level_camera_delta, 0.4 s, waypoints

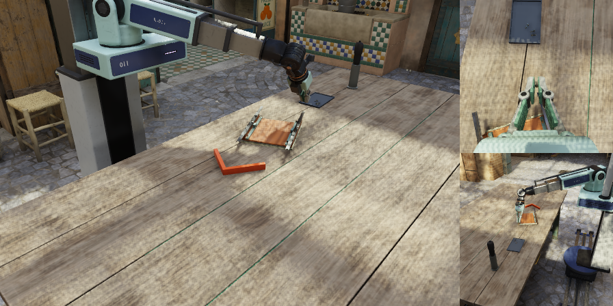R 281 522 1336, 33 81 49, 83 0 -56, 6. Base. Camera 610, 0 50 87, 100 0 0

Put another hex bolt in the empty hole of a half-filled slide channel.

R465502395469484518501 B500500500
